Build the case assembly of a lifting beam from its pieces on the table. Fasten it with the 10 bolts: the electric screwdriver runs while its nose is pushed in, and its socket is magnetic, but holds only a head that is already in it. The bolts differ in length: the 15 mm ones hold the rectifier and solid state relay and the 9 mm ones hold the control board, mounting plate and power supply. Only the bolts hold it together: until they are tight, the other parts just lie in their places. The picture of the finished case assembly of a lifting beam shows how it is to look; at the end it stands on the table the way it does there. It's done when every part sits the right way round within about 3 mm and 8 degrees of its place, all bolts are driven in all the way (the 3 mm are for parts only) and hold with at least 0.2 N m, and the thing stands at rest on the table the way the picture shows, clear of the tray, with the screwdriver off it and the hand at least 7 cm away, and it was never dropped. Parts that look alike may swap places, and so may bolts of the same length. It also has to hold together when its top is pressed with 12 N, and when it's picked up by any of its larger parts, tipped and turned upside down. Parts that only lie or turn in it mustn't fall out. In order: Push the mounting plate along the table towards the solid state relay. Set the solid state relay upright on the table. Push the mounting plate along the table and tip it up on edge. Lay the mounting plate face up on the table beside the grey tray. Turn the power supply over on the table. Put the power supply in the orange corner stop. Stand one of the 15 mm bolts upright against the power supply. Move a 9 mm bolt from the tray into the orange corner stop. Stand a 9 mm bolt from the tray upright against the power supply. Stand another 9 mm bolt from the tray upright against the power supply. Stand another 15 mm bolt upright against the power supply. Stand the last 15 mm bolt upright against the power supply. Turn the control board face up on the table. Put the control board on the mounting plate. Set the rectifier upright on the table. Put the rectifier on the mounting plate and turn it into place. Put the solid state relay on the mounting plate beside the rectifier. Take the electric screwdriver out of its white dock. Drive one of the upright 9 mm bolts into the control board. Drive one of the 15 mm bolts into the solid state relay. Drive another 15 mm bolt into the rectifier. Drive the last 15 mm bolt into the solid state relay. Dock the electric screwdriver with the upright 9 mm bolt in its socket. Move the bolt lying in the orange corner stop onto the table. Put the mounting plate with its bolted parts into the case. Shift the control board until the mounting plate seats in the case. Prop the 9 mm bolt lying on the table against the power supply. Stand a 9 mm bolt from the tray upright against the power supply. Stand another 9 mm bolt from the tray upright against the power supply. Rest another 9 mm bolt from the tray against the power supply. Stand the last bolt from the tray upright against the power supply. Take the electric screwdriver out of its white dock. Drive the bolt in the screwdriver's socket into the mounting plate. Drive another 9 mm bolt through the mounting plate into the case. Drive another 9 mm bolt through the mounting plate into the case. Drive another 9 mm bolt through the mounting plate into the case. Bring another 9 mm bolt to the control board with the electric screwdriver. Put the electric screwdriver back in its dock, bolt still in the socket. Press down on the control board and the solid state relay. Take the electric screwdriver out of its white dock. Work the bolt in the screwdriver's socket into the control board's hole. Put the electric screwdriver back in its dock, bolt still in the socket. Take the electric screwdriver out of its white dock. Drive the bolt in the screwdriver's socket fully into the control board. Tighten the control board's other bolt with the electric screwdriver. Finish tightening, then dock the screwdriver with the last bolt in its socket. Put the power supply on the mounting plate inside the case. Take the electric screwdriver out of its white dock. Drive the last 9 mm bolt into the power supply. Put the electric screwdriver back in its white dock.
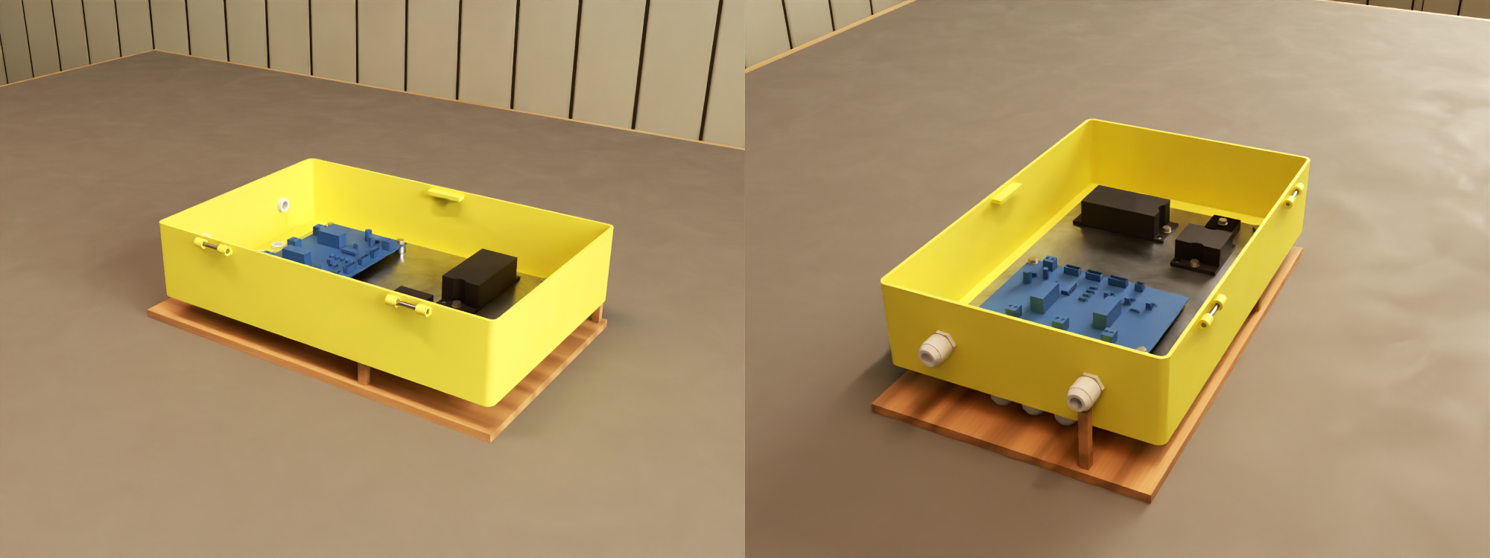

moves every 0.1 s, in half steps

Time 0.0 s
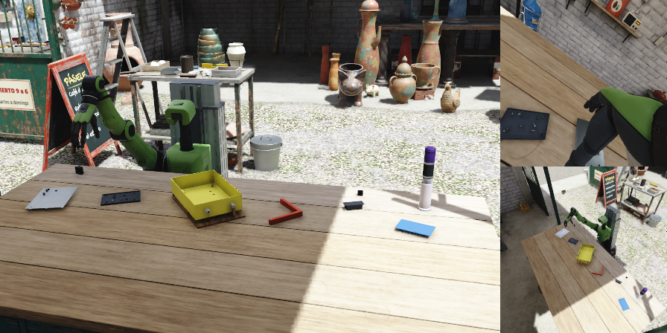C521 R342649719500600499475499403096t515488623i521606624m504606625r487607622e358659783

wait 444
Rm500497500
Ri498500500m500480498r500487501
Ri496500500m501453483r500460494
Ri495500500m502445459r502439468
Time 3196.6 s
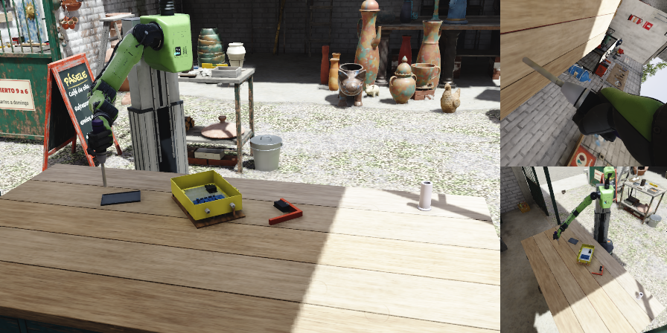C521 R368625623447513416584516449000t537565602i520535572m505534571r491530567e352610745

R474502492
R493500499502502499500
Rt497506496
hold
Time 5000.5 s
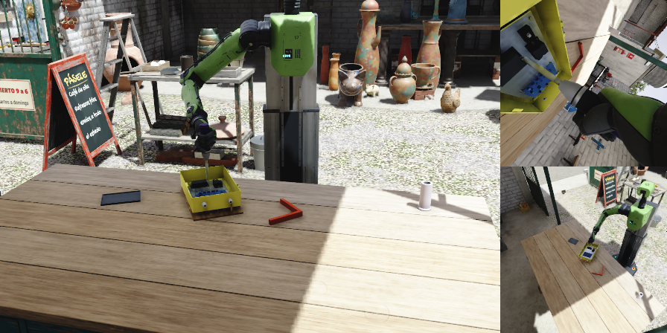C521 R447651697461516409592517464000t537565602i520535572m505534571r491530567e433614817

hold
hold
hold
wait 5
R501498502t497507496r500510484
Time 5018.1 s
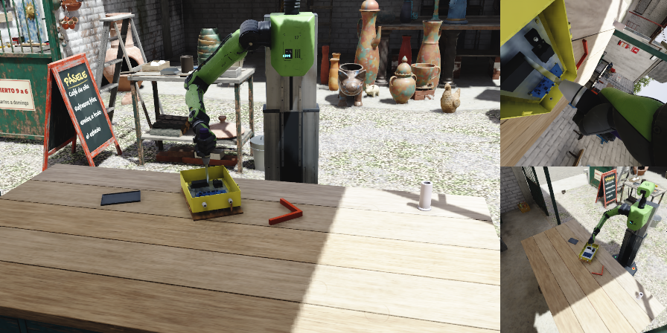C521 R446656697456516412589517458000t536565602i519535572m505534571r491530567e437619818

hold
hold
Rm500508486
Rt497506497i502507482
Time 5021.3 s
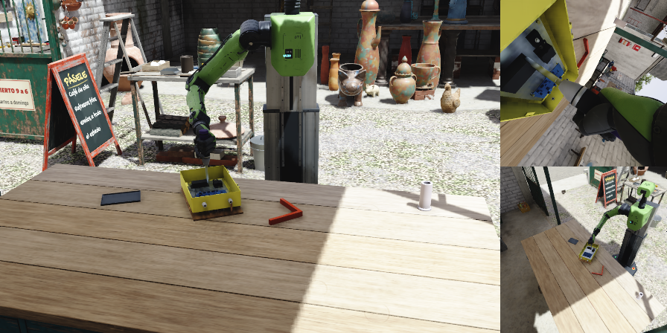C521 R445657698454517413588517456000t536565602i520535572m505534571r491530567e438620818

hold
R499506498499502503500
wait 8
R497508499r499510484
hold
R497506499t497507496
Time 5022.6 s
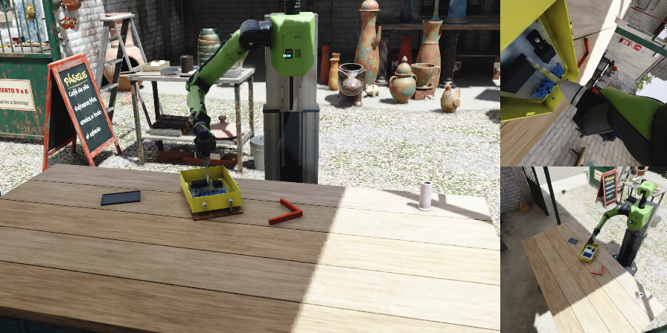C521 R446657697453517413588517456000t536565602i520535572m505534571r491530567e439621818

R499502498498500501500
R500498500498498501500
R503498501498496501500
R503498501
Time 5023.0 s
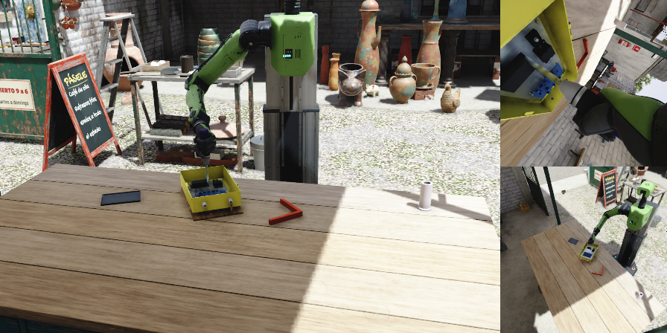C521 R446656697455516412589517457000t536565602i520535572m505534571r491530567e438619818

hold
hold
hold
hold
hold
hold
hold
hold
hold
hold
Rt498507496
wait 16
Rt497507496
hold
hold
hold
hold
hold
hold
Ri503507482
hold
hold
hold
hold
hold
Ri502507482
hold
hold
hold
hold
hold
hold
Rt498508495
hold
hold
hold
hold
hold
hold
Ri501507483
hold
hold
Rt497507496
R501500502500500500500
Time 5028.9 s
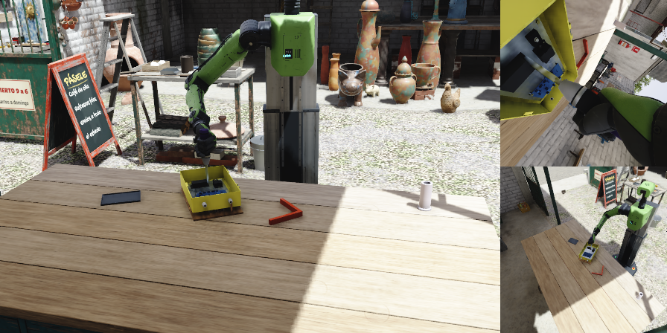C521 R446656698455516412589517458000t537565602i519536572m505534571r491530567e438619818

R503498501500498500500
R503496501
R503492501500498500500
R503490501
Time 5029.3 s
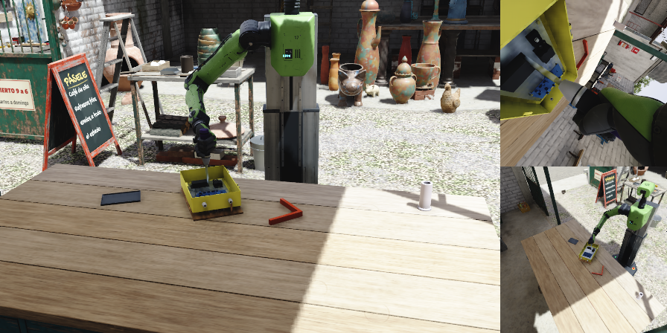C521 R446656698456516412589517459000t536565602i519536572m505534571r491530567e437619818

R504486500500496500500
R503482501502496499500
R503482501502494499500
R503482501502492499500i502507482
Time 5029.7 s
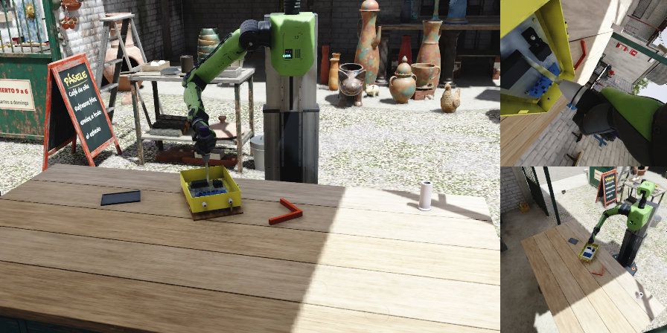C521 R447654697459516410591517461000t536565602i519536572m505534571r491530567e435616818

R504480500500492500500
R504478500502490499500
R504480500502492499500
R503488501502494499500
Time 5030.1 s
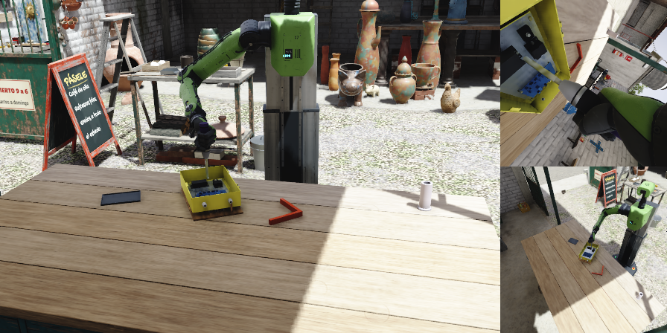C521 R448650697464516408593517467000t537565602i520535571m505534571r491530567e431611816

hold
hold
Rr500510484
hold
hold
hold
Rr499510484
Rt497506496
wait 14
Rm500508486r499510484
hold
hold
hold
hold
hold
hold
Ri502507483
hold
hold
hold
hold
hold
hold
hold
hold
hold
hold
hold
Rt498506497
hold
hold
hold
hold
hold
hold
hold
hold
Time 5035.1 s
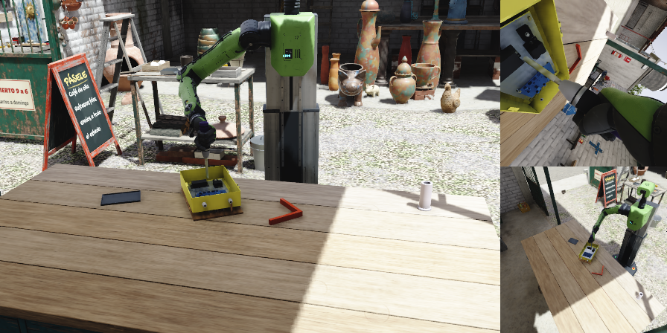C521 R448649697465516408593517468000t537565602i520536572m505534571r491530567e430610816

R500494500
R502488499502496499500
R504480500500490500500
R507476501500486500500
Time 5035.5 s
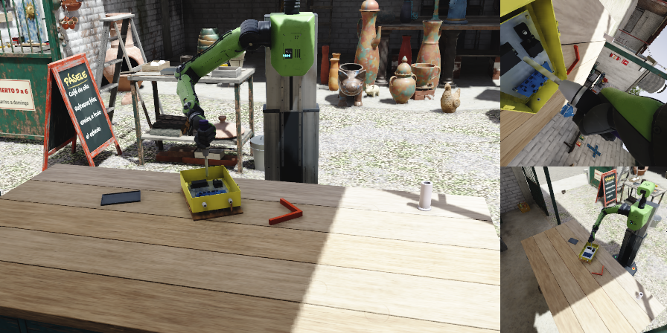C521 R448647697470515406595517472000t537565602i520536572m505534571r491530567e428608815

R506468495500482500500
R504456485498482501500t497507496
R499454474495494503500
R493464466493514503500
